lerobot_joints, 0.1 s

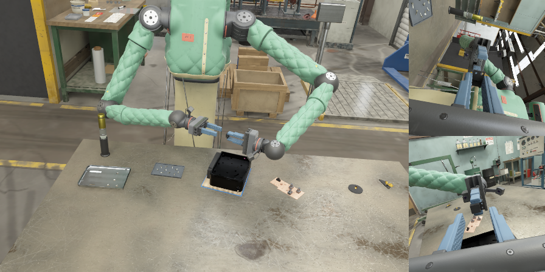R joints 22 27 -53 117 -129 16 -16, 632 140 235, 42 91 0, 91 -42 0, 42. L joints 57 55 -82 93 164 -76 -19, 659 202 229, -42 -91 0, 0 0 100, 17. Torso joints 796. Base. Camera 2036 102 1041, -86 -1 -51, -5 100 5
{"right_j1.pos": 21.9, "right_j2.pos": 27.5, "right_j3.pos": -52.8, "right_j4.pos": 116.6, "right_j5.pos": -128.7, "right_j6.pos": 16.1, "right_j7.pos": -15.8, "right_grip.pos": 38, "left_j1.pos": 56.8, "left_j2.pos": 55.1, "left_j3.pos": -82.0, "left_j4.pos": 93.3, "left_j5.pos": 164.0, "left_j6.pos": -75.7, "left_j7.pos": -18.7, "left_grip.pos": 16, "t1.pos": 795.5, "forward.pos": 0.0, "left.pos": 0.0, "turn_left.pos": 0.0}

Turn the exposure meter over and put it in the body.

{"right_j1.pos": 21.8, "right_j2.pos": 27.5, "right_j3.pos": -52.8, "right_j4.pos": 116.7, "right_j5.pos": -128.7, "right_j6.pos": 16.1, "right_j7.pos": -15.9, "right_grip.pos": 38, "left_j1.pos": 56.9, "left_j2.pos": 54.9, "left_j3.pos": -81.9, "left_j4.pos": 93.5, "left_j5.pos": 164.1, "left_j6.pos": -75.3, "left_j7.pos": -18.5, "left_grip.pos": 0, "t1.pos": 795.6, "forward.pos": 0.0, "left.pos": 0.0, "turn_left.pos": 0.0}
